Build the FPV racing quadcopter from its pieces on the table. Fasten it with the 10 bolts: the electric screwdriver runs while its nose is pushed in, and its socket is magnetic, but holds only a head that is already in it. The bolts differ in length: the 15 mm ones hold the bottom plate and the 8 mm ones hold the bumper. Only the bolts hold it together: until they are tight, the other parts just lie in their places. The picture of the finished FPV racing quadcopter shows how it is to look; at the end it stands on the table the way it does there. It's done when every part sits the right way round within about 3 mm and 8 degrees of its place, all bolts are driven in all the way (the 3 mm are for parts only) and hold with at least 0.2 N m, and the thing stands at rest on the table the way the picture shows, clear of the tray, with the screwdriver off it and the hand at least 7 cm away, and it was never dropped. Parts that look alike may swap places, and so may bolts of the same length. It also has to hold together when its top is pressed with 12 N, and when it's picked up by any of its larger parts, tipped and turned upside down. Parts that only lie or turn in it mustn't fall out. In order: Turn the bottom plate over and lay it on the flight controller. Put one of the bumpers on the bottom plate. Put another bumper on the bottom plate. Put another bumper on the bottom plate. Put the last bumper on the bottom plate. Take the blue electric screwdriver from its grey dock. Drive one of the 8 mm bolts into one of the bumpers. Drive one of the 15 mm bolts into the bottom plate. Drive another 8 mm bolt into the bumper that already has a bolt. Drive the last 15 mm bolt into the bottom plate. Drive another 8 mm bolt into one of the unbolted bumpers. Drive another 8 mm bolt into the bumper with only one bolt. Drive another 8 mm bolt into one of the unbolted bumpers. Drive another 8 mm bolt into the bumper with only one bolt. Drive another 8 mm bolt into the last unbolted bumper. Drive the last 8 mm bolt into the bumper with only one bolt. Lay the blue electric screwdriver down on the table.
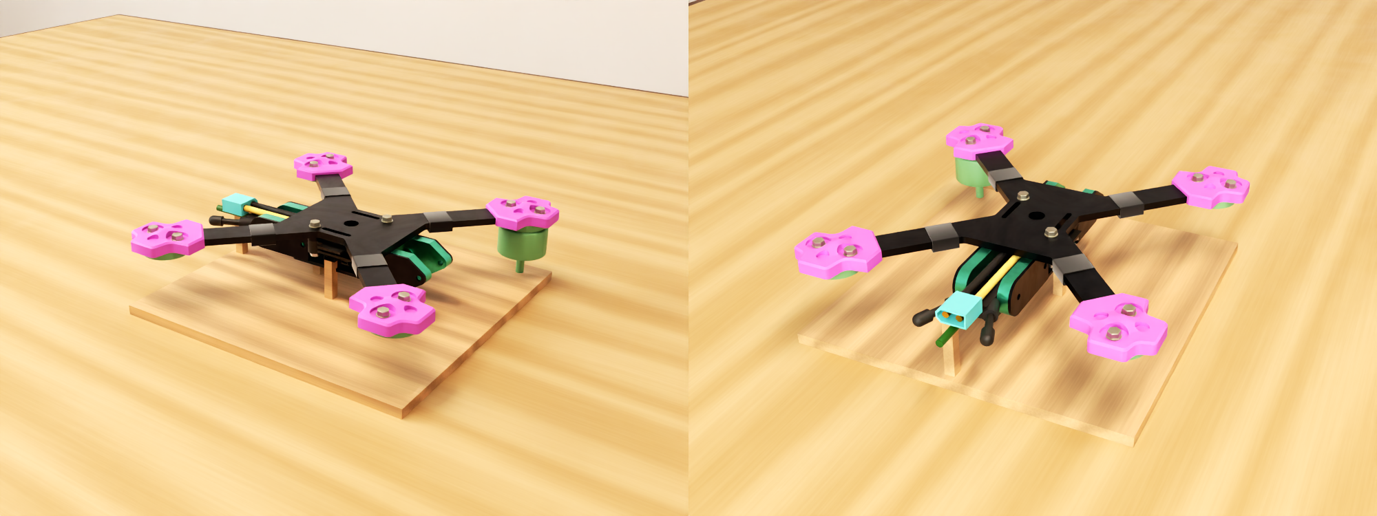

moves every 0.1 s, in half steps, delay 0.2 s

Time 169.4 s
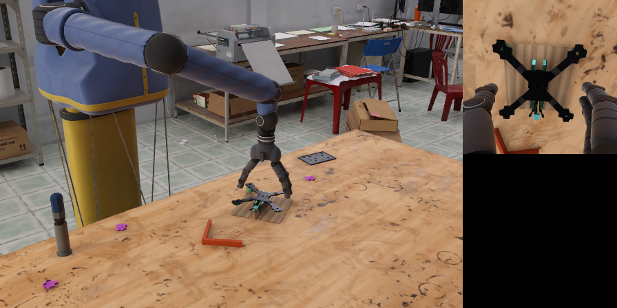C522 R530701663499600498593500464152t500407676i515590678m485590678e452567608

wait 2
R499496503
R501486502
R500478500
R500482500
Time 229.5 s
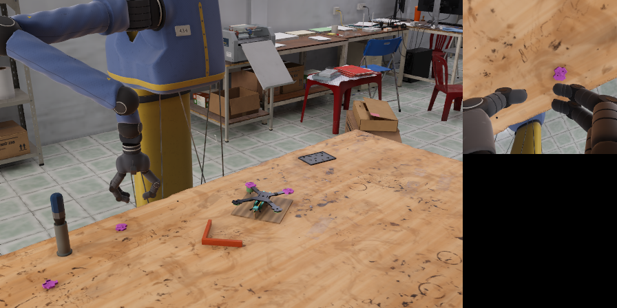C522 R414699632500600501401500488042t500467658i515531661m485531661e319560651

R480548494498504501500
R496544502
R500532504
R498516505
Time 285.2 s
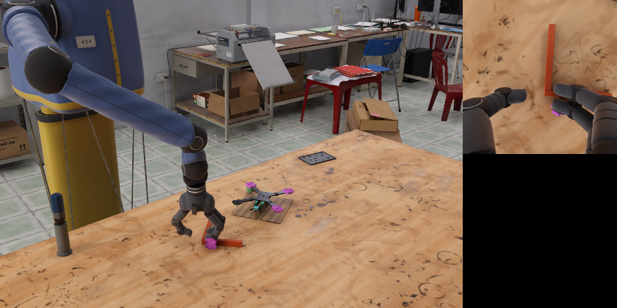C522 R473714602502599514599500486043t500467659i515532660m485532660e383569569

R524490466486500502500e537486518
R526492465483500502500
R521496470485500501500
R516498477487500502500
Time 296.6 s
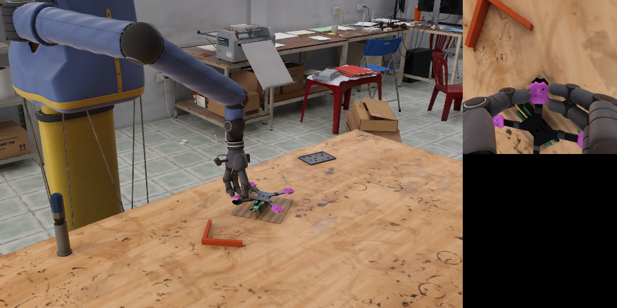C522 R505708654507597477462524589029t500473659i515524660m485524660e435562612

hold
hold
hold
Ri500498499
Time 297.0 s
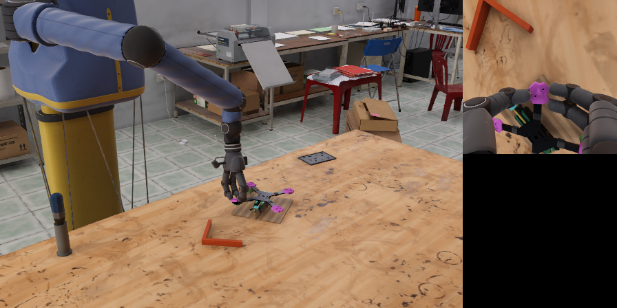C522 R505709654508597476462525589029t500473659i515524660m485524660e435563613

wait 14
R500496504499500498500e496514495
Re491524491
Re490530489
R500502500
R501500497
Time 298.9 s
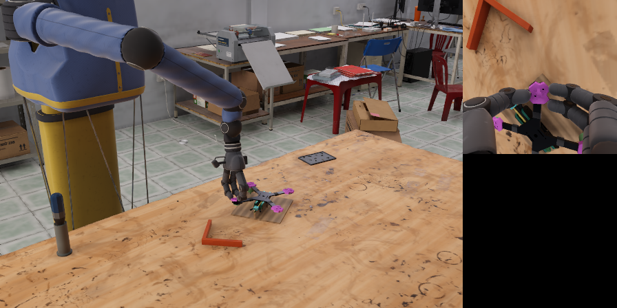C522 R505708654508597476462526589029t500473659i515524660m485524660e434566611

R503496496
R501498497
R501498497505500502500
R499498498512500506500
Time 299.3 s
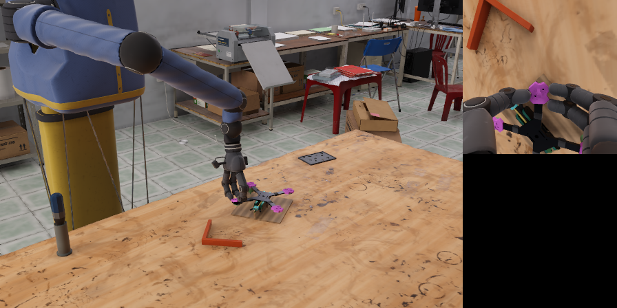C522 R505709654509597476462526589029t500473659i515524660m485524660e434567611

R499500498518500509500
R499500498520500508500t500503499i500497499
R499500498520500508500
R499502498517500507500
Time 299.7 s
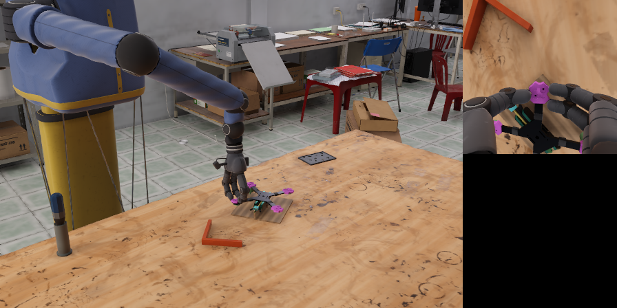C522 R505709653504599485462515591028t500474659i515524660m485524660e430568606

R501500502516500506500i500497499m500497499
R501500502512500506500
R501502502506500504500
R499502503503500501500
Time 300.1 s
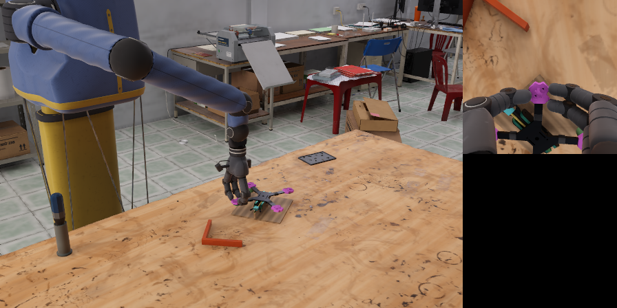C522 R505709653499600498461502592026t500475658i515523660m485523660e427571603

hold
hold
hold
hold
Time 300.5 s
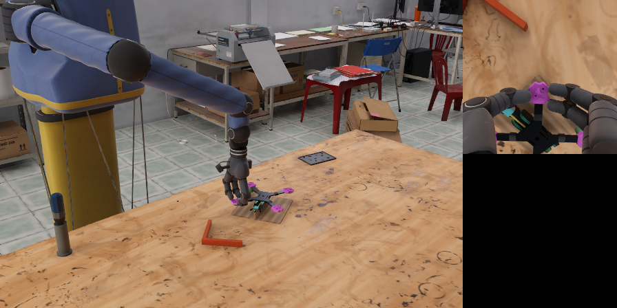C522 R505709653499600499461500592026t500474658i515523660m485523660e427571602

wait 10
R502500504
R501498502
R501496502498500501500
R500494504490502498500
R499494507480504496500t500503499
R500494509473504495500
R497494508472504493500i500498500
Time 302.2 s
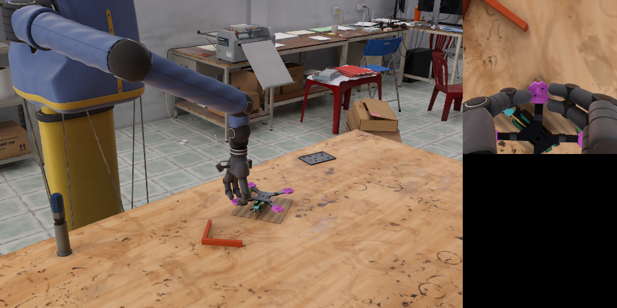C522 R505709653500600492463507593025t500475658i515522659m485522659e429570605

R497494508474504492500
R496496506478502491500
R500498504486500494500i500497499m500498500
R499498503
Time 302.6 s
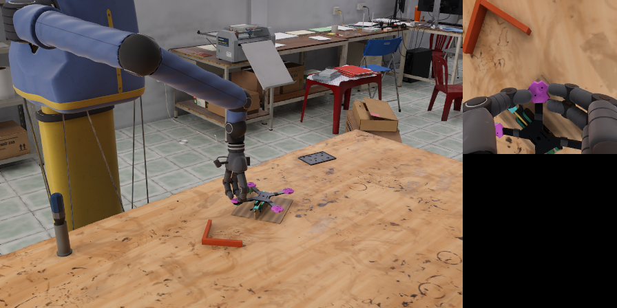C522 R505708654504597476466523591024t500475658i515522660m485522659e435568612

hold
Rt500501500i500499500
Rm500499500
hold
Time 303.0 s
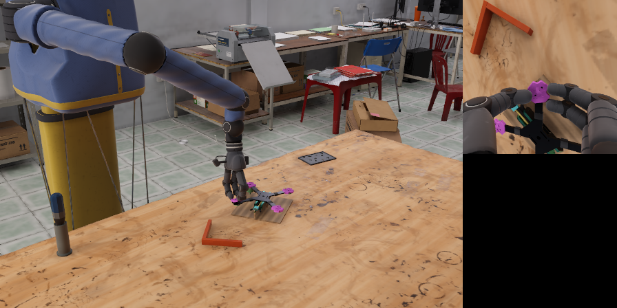C522 R505708654506596472466528590024t500476658i515521660m485522660e436567614

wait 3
Rt500501500
Rt500500501
hold
Rt500500499m500501500
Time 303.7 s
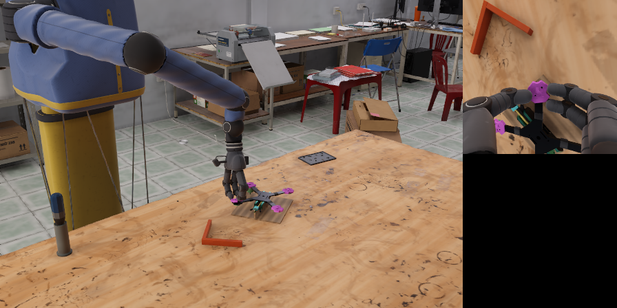C522 R505708654505596472466528590023t500476659i515521660m485522660e436567614

Rt500500499
hold
hold
Rm500499500
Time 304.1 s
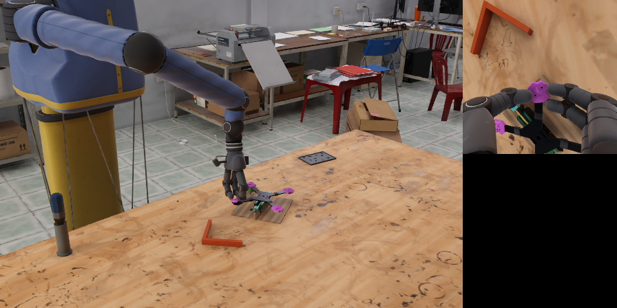C522 R505708654505596472466528590024t500475658i515521660m485522660e436567614

R499498503499506498500
R499496503501520493500
R500498504503526492500
hold
R499500503499504498500i500501500
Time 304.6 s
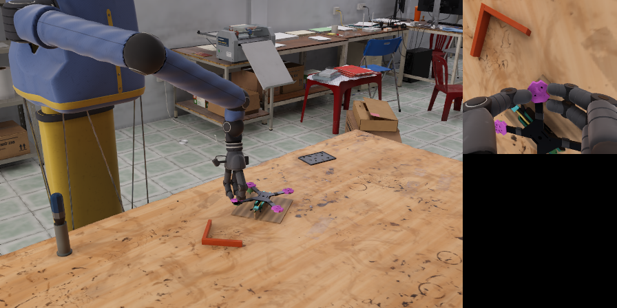C522 R505708654506596472478528593024t500475658i515521660m485522660e435569613

R500500500t500501500m500501500
R499498503500500500500
Ri500501500
hold
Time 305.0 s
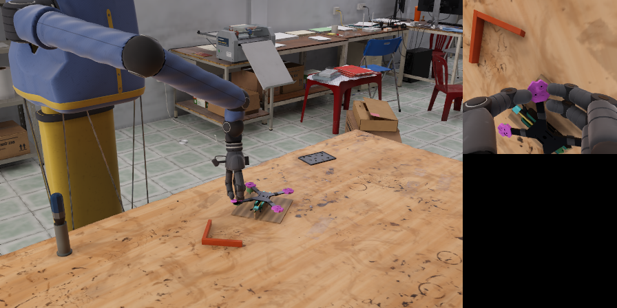C522 R505708654506596472479528594024t500476658i515522660m485522660e435570613

hold
hold
Rt500500501
Rt500491502i500508500m500507500
Rt500491500m500508500
